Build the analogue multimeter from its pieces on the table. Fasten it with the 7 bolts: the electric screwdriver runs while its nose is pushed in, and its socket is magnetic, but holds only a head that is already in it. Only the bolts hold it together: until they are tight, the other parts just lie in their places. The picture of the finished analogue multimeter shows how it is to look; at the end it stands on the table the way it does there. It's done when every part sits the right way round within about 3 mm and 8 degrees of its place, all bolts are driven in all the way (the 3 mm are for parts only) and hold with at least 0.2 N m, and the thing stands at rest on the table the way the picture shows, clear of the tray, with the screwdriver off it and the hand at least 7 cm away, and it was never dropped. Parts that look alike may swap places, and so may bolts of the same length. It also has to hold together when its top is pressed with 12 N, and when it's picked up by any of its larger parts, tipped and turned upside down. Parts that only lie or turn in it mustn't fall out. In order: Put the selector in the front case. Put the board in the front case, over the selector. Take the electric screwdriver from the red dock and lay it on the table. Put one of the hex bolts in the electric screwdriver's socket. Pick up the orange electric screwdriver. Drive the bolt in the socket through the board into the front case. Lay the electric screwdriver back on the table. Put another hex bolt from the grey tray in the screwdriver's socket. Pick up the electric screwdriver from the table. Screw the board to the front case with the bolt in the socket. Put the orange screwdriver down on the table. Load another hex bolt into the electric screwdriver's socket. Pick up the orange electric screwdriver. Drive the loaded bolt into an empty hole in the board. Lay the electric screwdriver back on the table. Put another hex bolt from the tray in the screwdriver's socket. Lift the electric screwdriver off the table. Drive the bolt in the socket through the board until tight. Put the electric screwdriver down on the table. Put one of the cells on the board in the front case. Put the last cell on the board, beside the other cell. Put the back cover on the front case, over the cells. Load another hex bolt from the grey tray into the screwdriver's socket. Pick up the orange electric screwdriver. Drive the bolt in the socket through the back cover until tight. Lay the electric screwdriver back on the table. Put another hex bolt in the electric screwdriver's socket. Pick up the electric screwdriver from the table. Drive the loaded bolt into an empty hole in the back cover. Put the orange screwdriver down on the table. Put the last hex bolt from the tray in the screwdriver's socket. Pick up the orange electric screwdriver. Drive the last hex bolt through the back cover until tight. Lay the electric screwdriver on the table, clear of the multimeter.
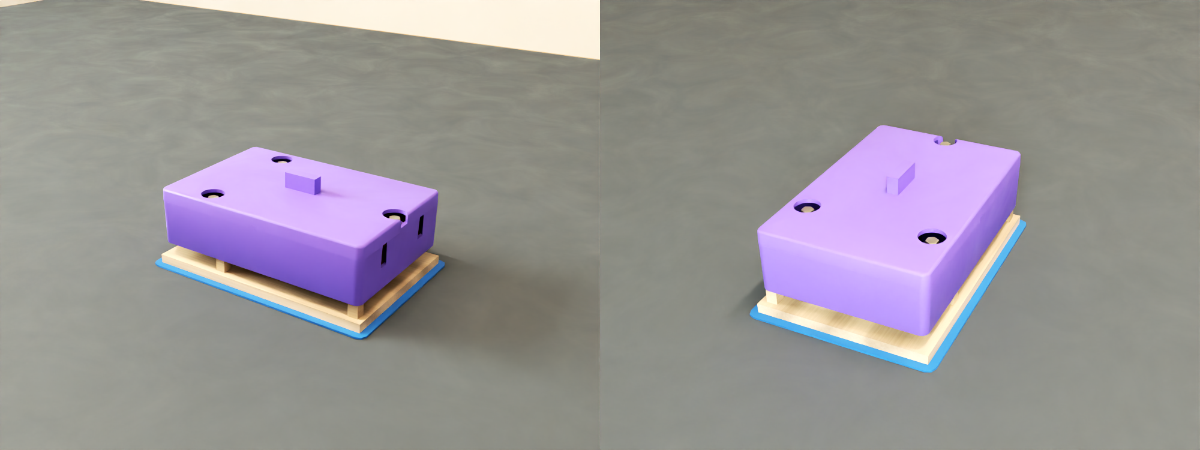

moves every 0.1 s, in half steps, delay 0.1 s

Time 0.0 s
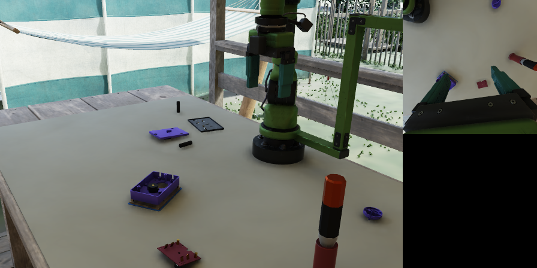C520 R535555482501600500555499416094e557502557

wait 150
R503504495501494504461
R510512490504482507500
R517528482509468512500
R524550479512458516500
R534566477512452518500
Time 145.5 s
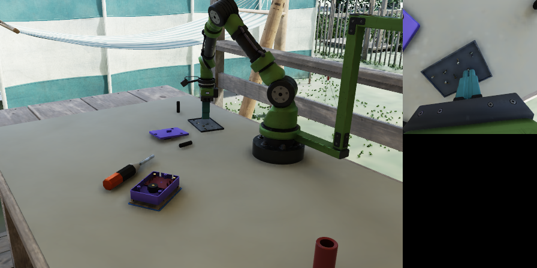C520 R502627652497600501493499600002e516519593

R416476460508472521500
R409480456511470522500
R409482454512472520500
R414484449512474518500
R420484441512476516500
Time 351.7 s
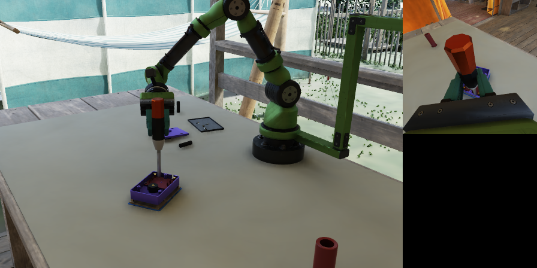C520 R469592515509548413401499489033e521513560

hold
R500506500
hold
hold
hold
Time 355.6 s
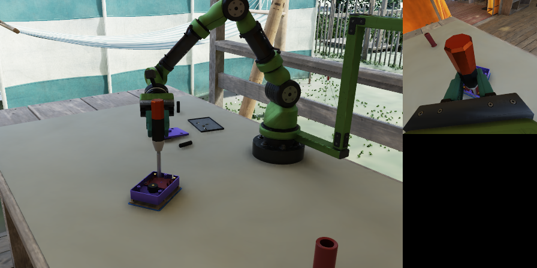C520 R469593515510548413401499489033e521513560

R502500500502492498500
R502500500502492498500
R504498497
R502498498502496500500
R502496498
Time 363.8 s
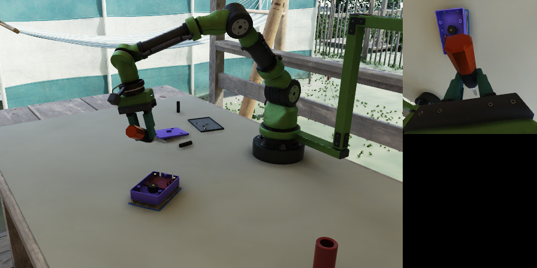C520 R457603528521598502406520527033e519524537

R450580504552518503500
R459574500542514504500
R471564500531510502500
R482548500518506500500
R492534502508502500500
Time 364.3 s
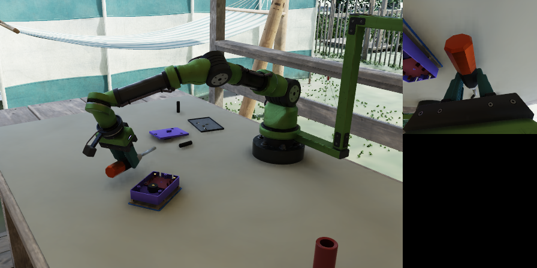C520 R445623529523588540411502546033e505554525

R496522501
R500518500500500500514
R500510500500500500513
hold
hold
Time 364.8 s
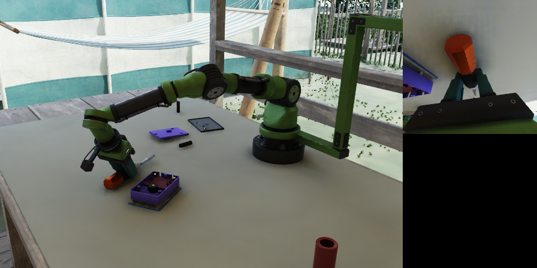C520 R444630529523587544412500547033e503560524

hold
hold
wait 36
R500498500
R500486500
R498470500
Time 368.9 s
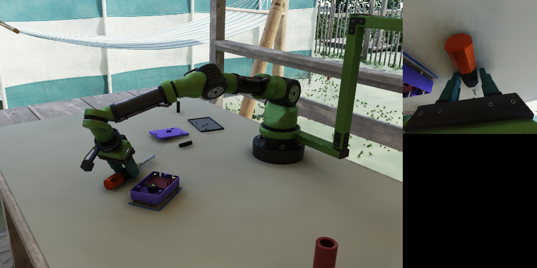C520 R444630529523587544411500547046e504560524

R496462501
R496458503500500500466
R491450508499494504500
R484438513498488509500
R479424519499482513500
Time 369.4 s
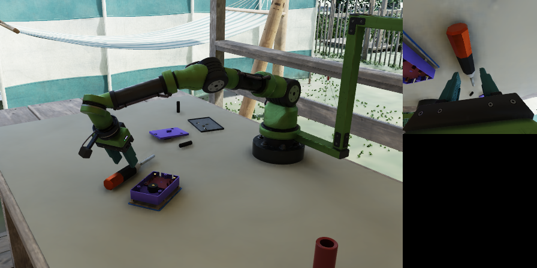C520 R443619530521587544411499545046e505554525

R476414523499478515500
R477406527499478515500
R480402533497478515500
R485404536497478515500
R487406535499480513500
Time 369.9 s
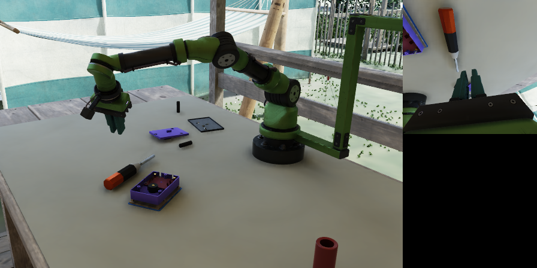C520 R437596536501590544405488528012e513537528

R492406540499482513500
R499408545497482513500
R504410546496484511500
R504410548498484511500
R510416555498486509500
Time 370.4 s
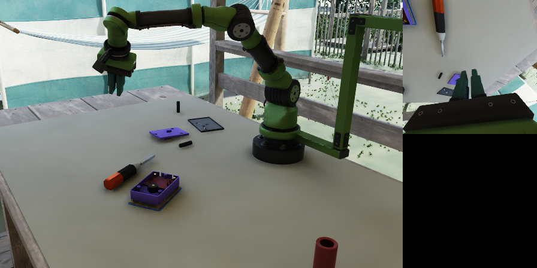C520 R436568549482590539403476510012e525519539

R516424558498486509500
R523428563497486507500
R530432563495486505500
R533440569497488505500
R534448573496488503500
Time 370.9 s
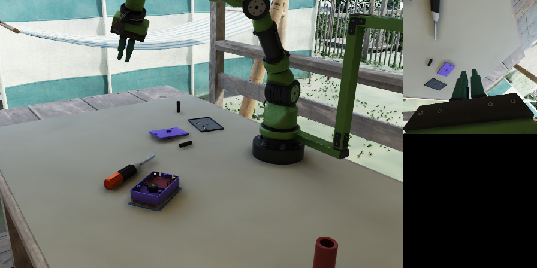C520 R441550563471590533405470499012e535509549

R537456578496488501500
R540462584496488501500
R540470586496488499500
R539478590495488497500
R540492592497488495500
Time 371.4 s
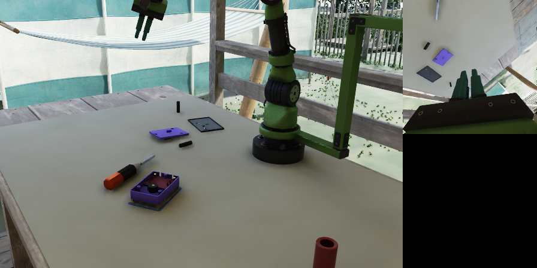C520 R451538585466590526406468489012e547502564

R540502592497486495500
R541514589496486493500
R540524586496486493500
R540538584496486491500
R540548582496486491500
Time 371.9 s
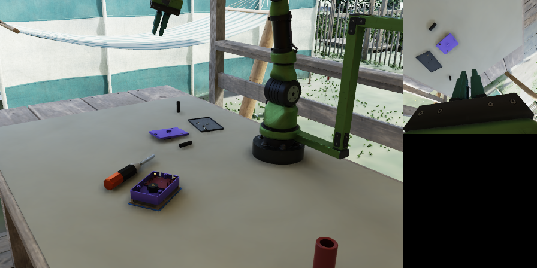C520 R462540609468593518407472478012e553501573

R537558578498486488500
R536566572498486488500
R536572562496486489500
R533574552496484489500
R532578546498484488500
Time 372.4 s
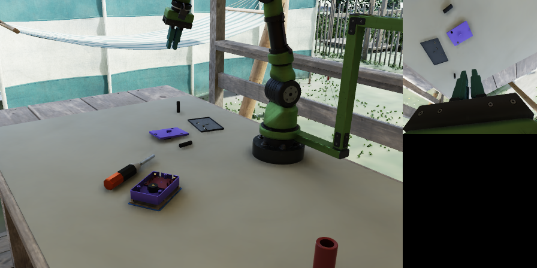C520 R472556629475596511408480467012e546502573

R534582546498484488500
R535590540498486488500
R531596530498486488500
R529600522498486488500
R528600517498486490500
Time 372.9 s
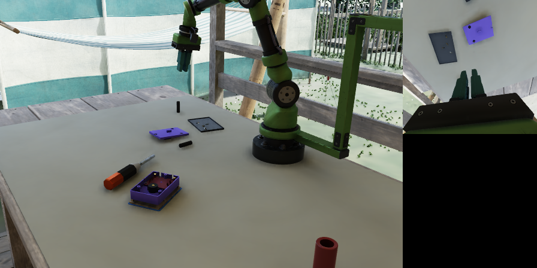C520 R481579640484599505412488454012e534506575

R530596508498486490500
R533594501498488490500
R535594499498490490500e458524515
R536596498498490490500
R536592495498492490500
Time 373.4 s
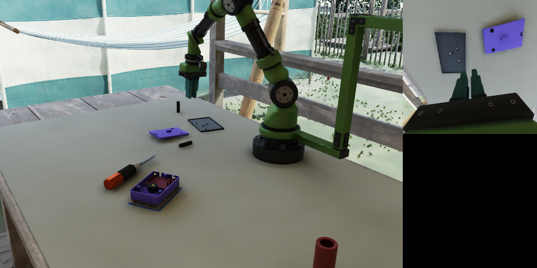C520 R489606642493600501417495444012e523511580

R533582491498494492500
R527566490
R523552493500500498500
R514530497500500498500
hold
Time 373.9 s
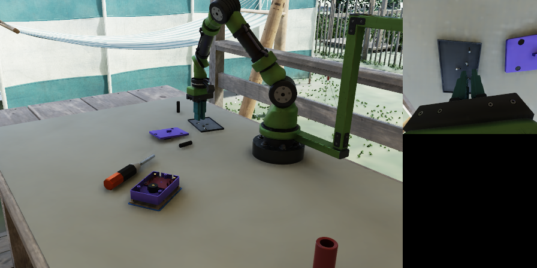C520 R498626640499600500420499441012e515517585

hold
hold
hold
R500500500
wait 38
R500502500500502500500
R502504498500504500500
R502508498500506500500
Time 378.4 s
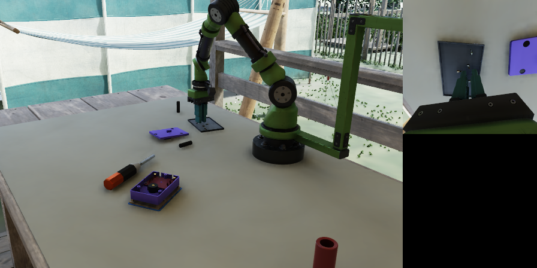C520 R498628640500600500419499441012e515518586

R502510498500508500500
R502510500500506500500
R502510500
R502510500
R502510500
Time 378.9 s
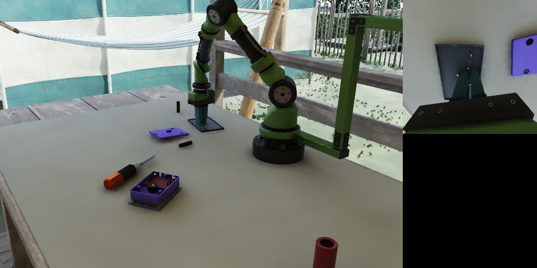C520 R499630640500600500417500445012e513519586

R502510500
hold
R500500500
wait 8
R500500500500500500496
hold
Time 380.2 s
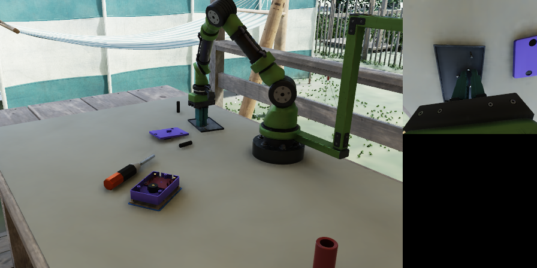C520 R499632640500600500417499445012e513520587

hold
R500500500500500500497
hold
hold
hold
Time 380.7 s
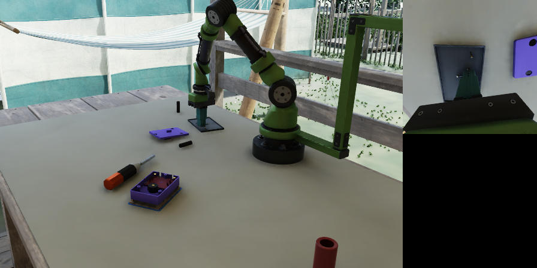C520 R499632640500600500417500445002e513519587

hold
R500500500500500500504
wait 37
R500498500
R500486498
R497470495500502500500
R486462482504508501500
R473460469509514502500
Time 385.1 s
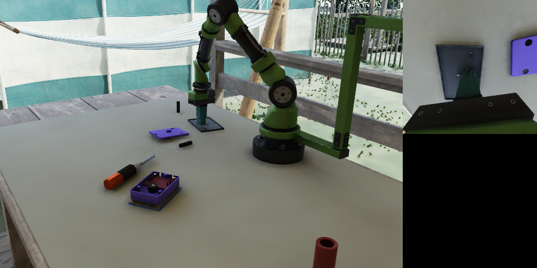C520 R499628640500600500416499445002e515518585

R459464449511524504500
R450470435512532508500
R443476422509538512500
R442482416506542517500
R445490413502544520500
